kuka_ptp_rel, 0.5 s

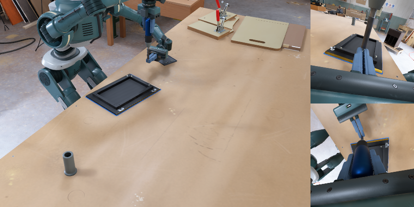R joints 125 1 -100 74 -54 93 -9, 421 62 272, 0 -2 -100, 99 -17 0, 35. L joints 37 51 -55 101 -30 49 -94, 421 70 91, 0 -100 -2, -100 0 0, 2. Torso joints 270. Base. Camera 1247 -1395 991, -39 72 -58, 88 48 2

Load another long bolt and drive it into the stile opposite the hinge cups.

R: PTP_REL {A1 0.15, A2 0.10, A3 0.13, A4 -0.16, A5 0.09, A6 0.30, A7 -0.13}
R: GRIP(0.0)
L: PTP_REL {A1 0.25, A2 0.09, A3 -0.15, A4 0.05, A5 -0.20, A6 -0.02, A7 0.31}
L: GRIP(4.9)
